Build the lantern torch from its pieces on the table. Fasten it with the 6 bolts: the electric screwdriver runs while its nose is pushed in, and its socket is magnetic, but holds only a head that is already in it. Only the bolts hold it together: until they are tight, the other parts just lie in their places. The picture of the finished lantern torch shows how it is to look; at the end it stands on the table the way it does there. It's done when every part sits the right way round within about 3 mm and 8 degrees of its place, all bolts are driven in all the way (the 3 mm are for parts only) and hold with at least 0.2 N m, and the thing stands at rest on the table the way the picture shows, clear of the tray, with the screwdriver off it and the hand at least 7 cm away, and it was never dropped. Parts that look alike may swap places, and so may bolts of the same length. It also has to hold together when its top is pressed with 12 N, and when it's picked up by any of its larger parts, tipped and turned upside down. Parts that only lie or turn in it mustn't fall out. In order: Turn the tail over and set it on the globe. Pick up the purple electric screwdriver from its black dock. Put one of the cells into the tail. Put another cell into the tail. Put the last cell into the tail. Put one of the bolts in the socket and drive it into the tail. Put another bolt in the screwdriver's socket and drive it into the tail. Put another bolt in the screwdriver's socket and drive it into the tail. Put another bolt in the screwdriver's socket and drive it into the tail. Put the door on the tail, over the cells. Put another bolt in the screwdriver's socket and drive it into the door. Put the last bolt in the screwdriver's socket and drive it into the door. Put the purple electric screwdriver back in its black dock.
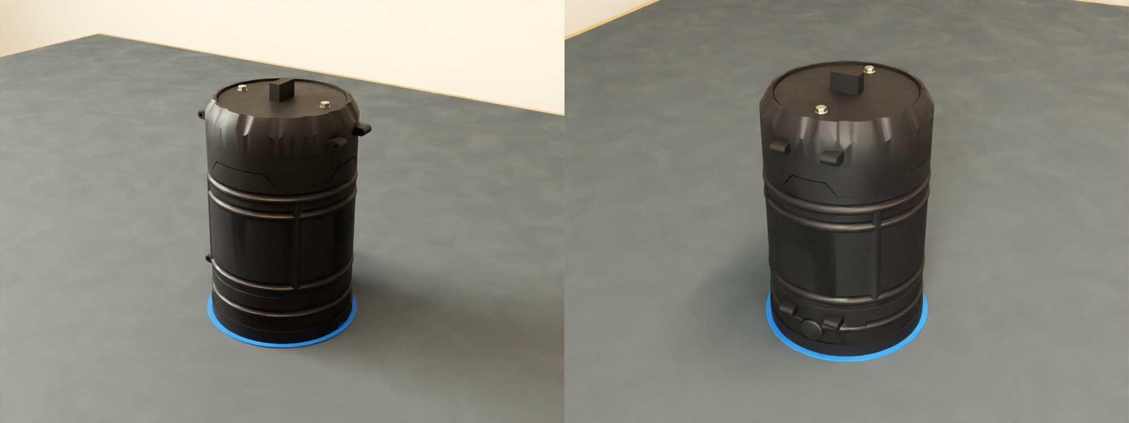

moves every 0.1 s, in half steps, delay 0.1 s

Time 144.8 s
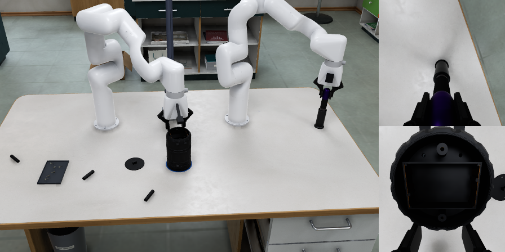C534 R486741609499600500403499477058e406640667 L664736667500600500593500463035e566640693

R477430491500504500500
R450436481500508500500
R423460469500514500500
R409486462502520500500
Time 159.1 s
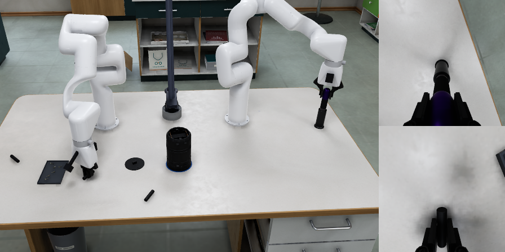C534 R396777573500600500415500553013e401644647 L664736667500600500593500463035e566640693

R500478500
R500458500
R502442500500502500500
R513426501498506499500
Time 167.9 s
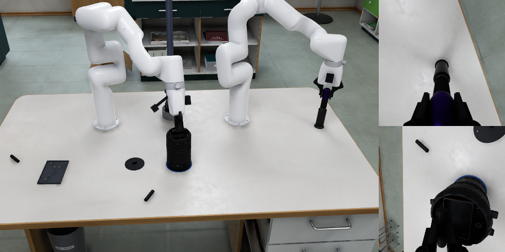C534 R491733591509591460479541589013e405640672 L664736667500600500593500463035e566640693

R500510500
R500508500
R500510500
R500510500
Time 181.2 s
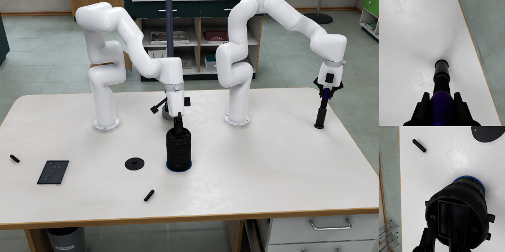C534 R490732593510591460479541589018e404640675 L664736667500600500593500463035e566640693

R431468514502504500500
R405490508504508499500
R399502506505510497500
R394514503509514496500
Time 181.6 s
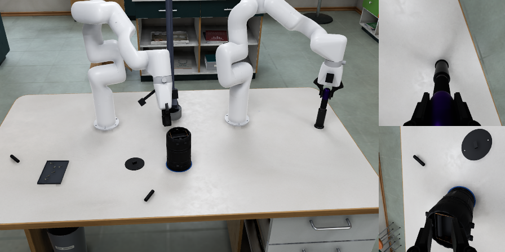C534 R473728595509592462484539590028e396642690 L664736667500600500593500463035e566640693

R392518503509516496500
R396518504510516498500
R396518502510516498500
R396520502509516496500e472518538
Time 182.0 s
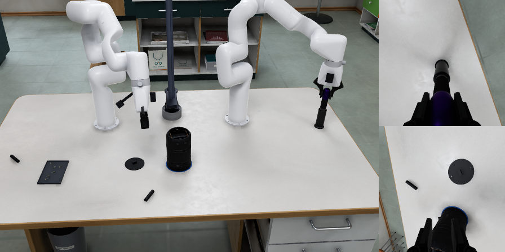C534 R450732596508594467496533594028e389645700 L664736667500600500593500463035e566640693

R396522504509516496500
R396522504508516498500
R398522504508516500500
R392524503508516498500
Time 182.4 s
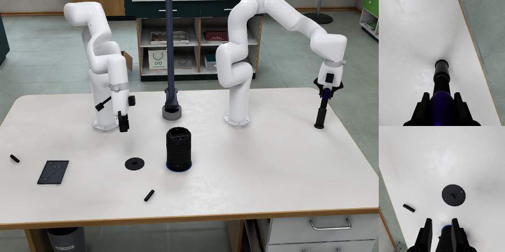C534 R425737597507596473509527596028e386650708 L664736667500600500593500463035e566640693

R396522504508516498500
R394522505508518498500e510506514
R398522502508516500500
R393524501508516500500
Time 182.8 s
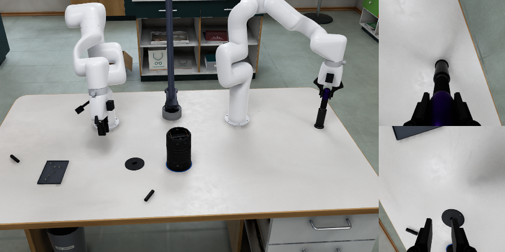C534 R406741598506597477519522596028e387651712 L664736667500600500593500463035e566640693

R394522503508516500500
R394522503508518500500
R397522500508518500500
R395524500508518500500
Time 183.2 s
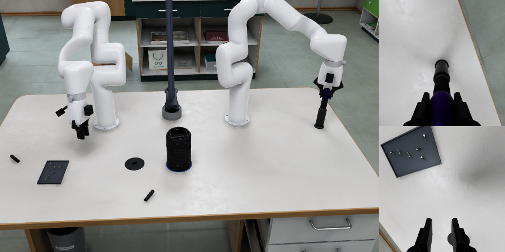C534 R384746598505598482531515594028e392648707 L664736667500600500593500463035e566640693

R393522499508518500500e503474444
R395524498509516502500
R395524498507516502500
R393524501507518502500
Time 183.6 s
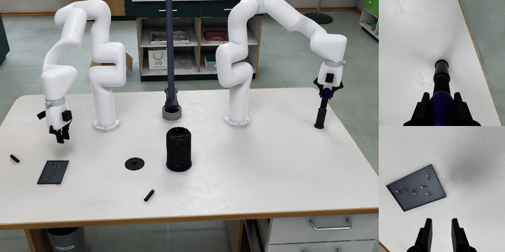C534 R361752598504599488542510590028e392643693 L664736667500600500593500463035e566640693

R398520502506518501500
R398520502508516500500
R396520504507516502500
R398520504507516502500
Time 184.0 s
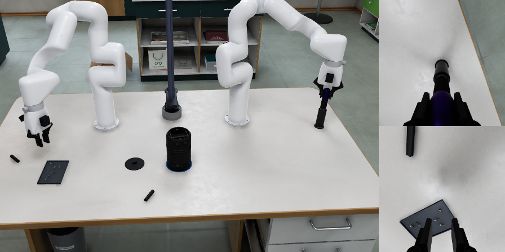C534 R340756599503600493553505585028e390640676 L664736667500600500593500463035e566640693

R401520505507516502500
R416516502507514502500
R429514503505512503500
R444510499502508501500
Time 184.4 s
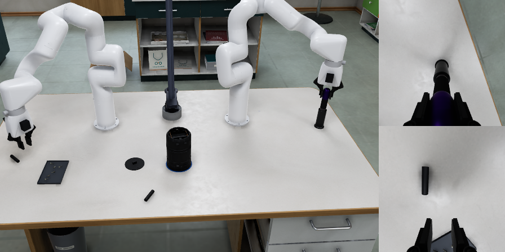C534 R321759599501600497561502579028e388641659 L664736667500600500593500463035e566640693

R455510502502508501500
R467506500502506501500
R473506500502504501500
R479504499
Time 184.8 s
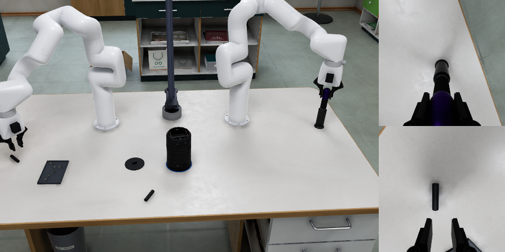C534 R313761600501600499565500576028e386644652 L664736667500600500593500463035e566640693

R485504497500502502500
R487502499
R490502500500502500500
R492500500
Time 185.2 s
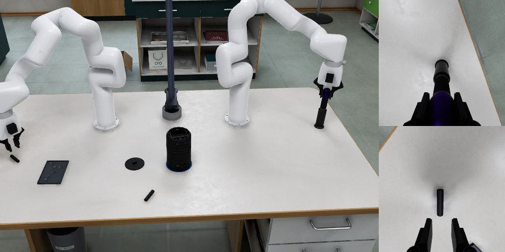C534 R310762600500600499566500575028e385645649 L664736667500600500593500463035e566640693

R494500499
hold
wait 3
R500500500
hold
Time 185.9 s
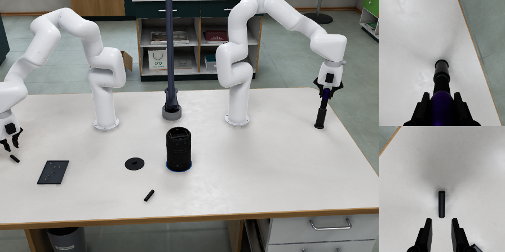C534 R310762600500600499566500575028e385645648 L664736667500600500593500463035e566640693

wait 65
R500502500
R498510500
R497524503502502500500
R497534503
R497538503
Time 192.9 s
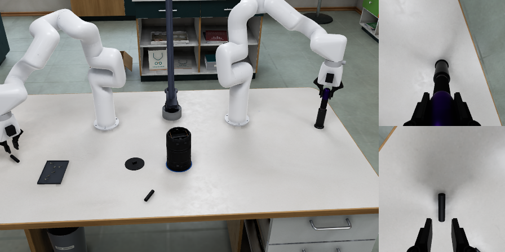C534 R309766600500600500566500575028e384646645 L664736667500600500593500463035e566640693

R497538505
R499534502
R500524500
R498520500
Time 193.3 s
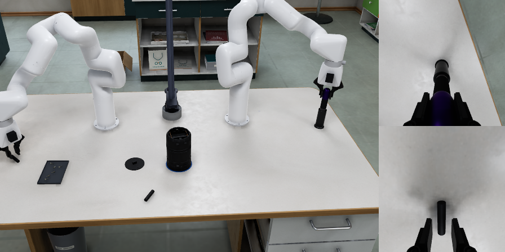C534 R309773601501600500567499574028e382649640 L664736667500600500593500463035e566640693

R501516498
R500512500
R498508500
R500508500
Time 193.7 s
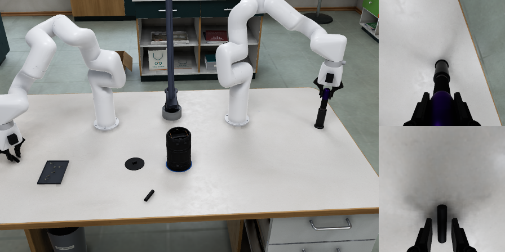C534 R309776600500600500567500574028e381650638 L664736667500600500593500463035e566640693

R501506498
R500504500
hold
hold
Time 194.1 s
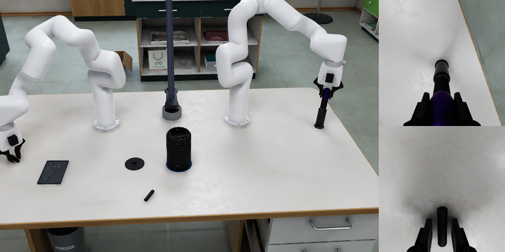C534 R309777600500600500567500575028e381650638 L664736667500600500593500463035e566640693

R502500500500500500472
hold
hold
hold
hold
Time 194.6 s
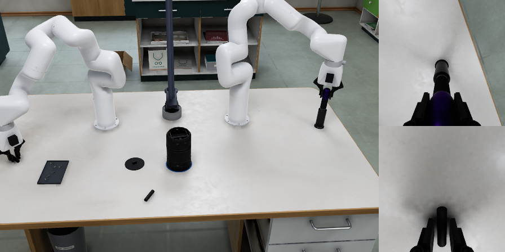C534 R309777600500600500567500575014e381650638 L664736667500600500593500463035e566640693

hold
hold
hold
hold
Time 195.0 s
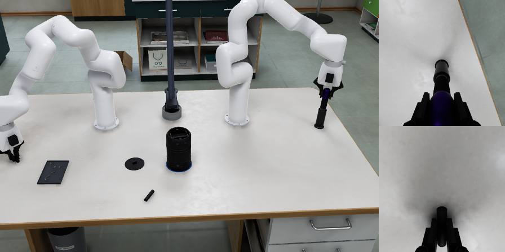C534 R309777600500600500567500575013e381650638 L664736667500600500593500463035e566640693

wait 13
R500498500
R500486500
R500472500
R500452500
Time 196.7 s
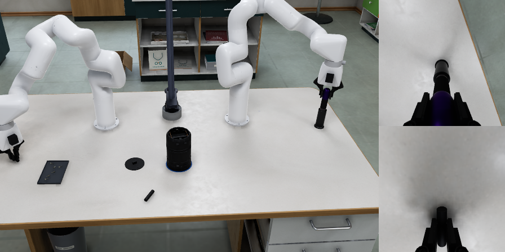C534 R309774600500600500567500575013e382649640 L664736667500600500593500463035e566640693

R506438501
R526426498500498500500
R551424498504494499500
R573430497506490501500
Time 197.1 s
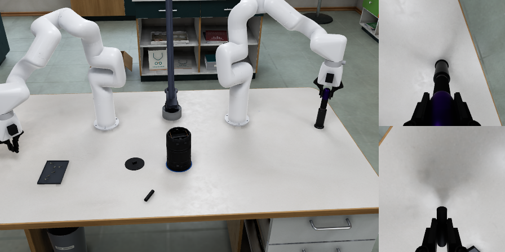C534 R314759600500600500565500576013e387643654 L664736667500600500593500463035e566640693

R586442500508486500500
R599454501508484500500
R602456498508484500500
R602464496510482500500
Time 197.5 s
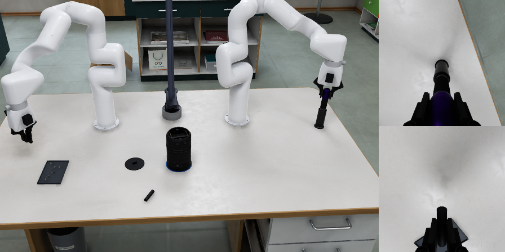C534 R334748600498600505557497582013e389640675 L664736667500600500593500463035e566640693

R604468496510482500500
R608470495510482500500
R606472495508482498500
R604474498508482498500e495506532
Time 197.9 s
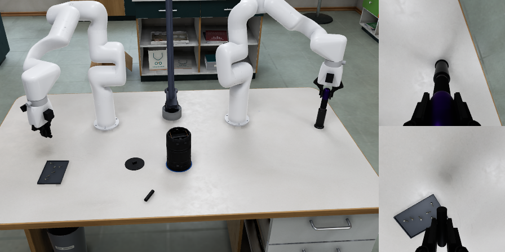C534 R355742599497599510546492588013e391641686 L664736667500600500593500463035e566640693

R604474498510482498500
R608476497510482498500
R608476497510484498500
R608478497510484498500
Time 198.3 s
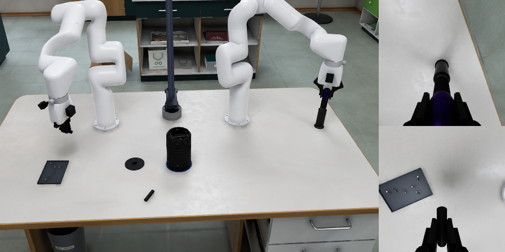C534 R377737599496599516535487593013e390642690 L664736667500600500593500463035e566640693

R610478494510482498500
R606480495510482498500
R608480497509482496500
R609480499509482496500
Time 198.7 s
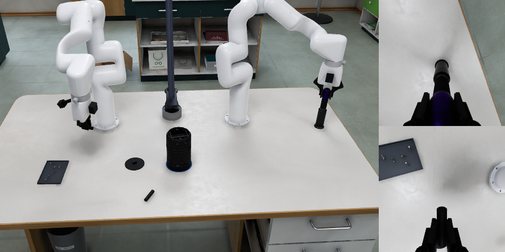C534 R400732598495598521522480596013e391641686 L664736667500600500593500463035e566640693

R606482497509484496500
R612480496509484496500
R606482497510484498500
R608482497507484496500
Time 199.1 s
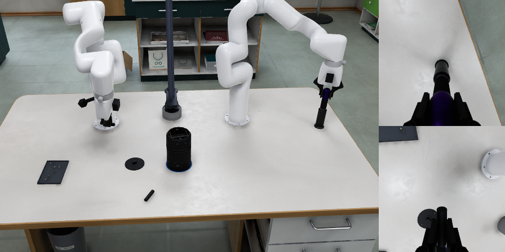C534 R423728598494596527510474596013e394640678 L664736667500600500593500463035e566640693

R604484498509484496500
R604484498509484496500
R606486497509484496500
R608486497509484496500
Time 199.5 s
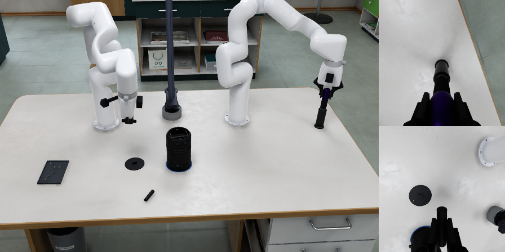C534 R446725597493595532498468595013e401640668 L664736667500600500593500463035e566640693

R604488496509484496500
R606490497509484494500
R607490499509484494500
R604494498507486496500
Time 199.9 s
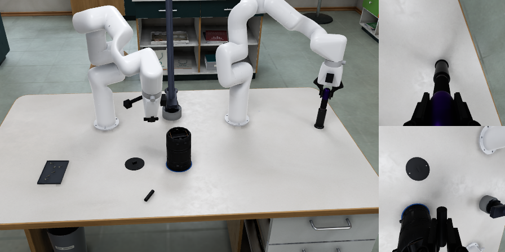C534 R468722597492593537486462591013e410643655 L664736667500600500593500463035e566640693

R596500498505490497500
R583506497505494497500e548524462
R563510497
R545516498500498498500
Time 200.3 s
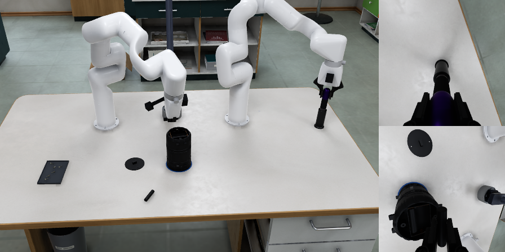C534 R486723596491591540480459589013e420648647 L664736667500600500593500463035e566640693

R529522499
R515522501
R502522500
R500518500
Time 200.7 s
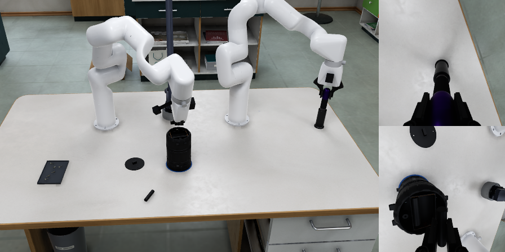C534 R490728596491592539479460589013e422649645 L664736667500600500593500463035e566640693

R500514500
R500510500
R500510500
R500508498
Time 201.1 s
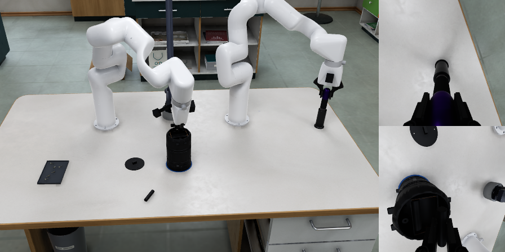C534 R490730596491592539479460589013e422649645 L664736667500600500593500463035e566640693

hold
R500502500
hold
hold
hold
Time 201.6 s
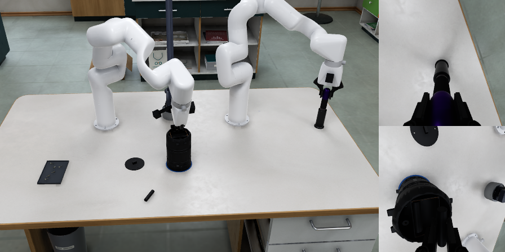C534 R490731596491592539479460589013e422650645 L664736667500600500593500463035e566640693

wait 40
R500504500
R500508500
R500510500
R500510500
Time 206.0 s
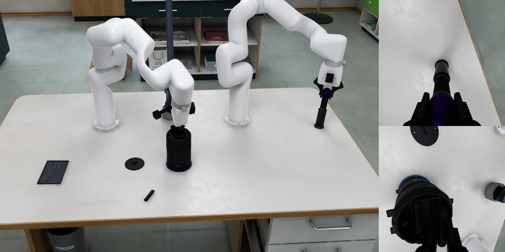C534 R490732596491592539479460589013e422650645 L664736667500600500593500463035e566640693

R500510500
R500512500
R500510500
R500510500
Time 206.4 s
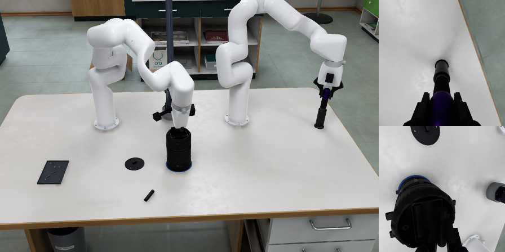C534 R490734596491592539479460589013e423650644 L664736667500600500593500463035e566640693

R500510500
R500510500
R500510500
R500510500
